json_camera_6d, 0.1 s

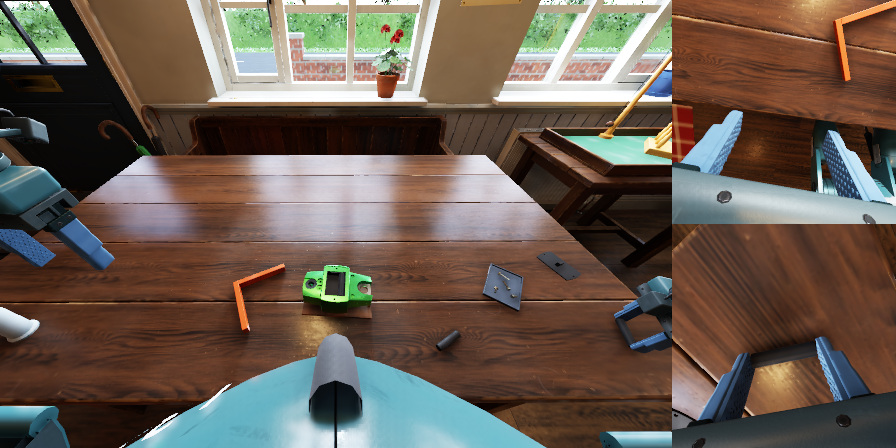R 635 229 479, 0 73 68, -36 64 -68, 59. L -348 43 292, 1 73 68, 100 4 -6, 76. Base. Head 0 43. Camera 515, 0 -73 -68
{"right": {"position": [0.635, 0.229, 0.479], "rotation": [0.932, 0.248, -0.266, -0.364, 0.637, -0.680], "gripper": 0.059}, "left": {"position": [-0.348, 0.043, 0.292], "rotation": [0.069, -0.678, 0.732, 0.998, 0.041, -0.056], "gripper": 0.076}, "base": [0.000, 0.000, 0.000], "head": [-0.001, 0.752]}

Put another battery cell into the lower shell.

{"right": {"position": [0.635, 0.224, 0.475], "rotation": [0.932, 0.248, -0.266, -0.364, 0.637, -0.680], "gripper": 0.049}, "left": {"position": [-0.348, 0.043, 0.292], "rotation": [0.063, -0.674, 0.736, 0.998, 0.041, -0.047], "gripper": 0.076}, "base": [0.000, 0.000, 0.000], "head": [-0.001, 0.751]}
